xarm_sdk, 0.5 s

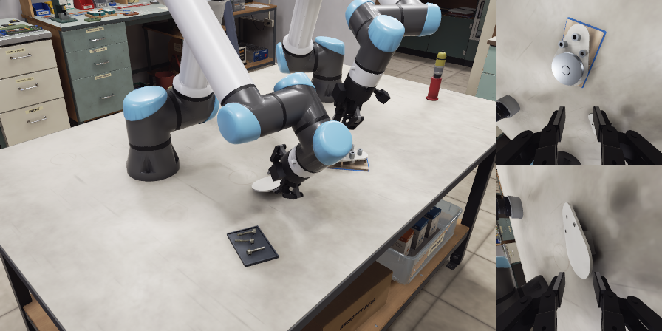R 427 -296 68, -68 23 -70, 66 -22 -72, 40. L 450 -74 158, -36 6 -93, 77 -54 -33, 39. Camera 1019 -997 628, -61 62 -50, 71 70 0
right.set_servo_cartesian([426.9, -296.5, 68.4, -134.2, 0.0, 71.2])
right.set_gripper_position(398)
left.set_servo_cartesian([449.7, -73.7, 158.1, -160.4, 8.7, 58.0])
left.set_gripper_position(390)

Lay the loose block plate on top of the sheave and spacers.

right.set_servo_cartesian([426.6, -296.5, 68.3, -134.2, 0.0, 71.2])
left.set_servo_cartesian([479.7, -115.7, 214.4, -147.2, 20.5, 60.5])
left.set_gripper_position(359)
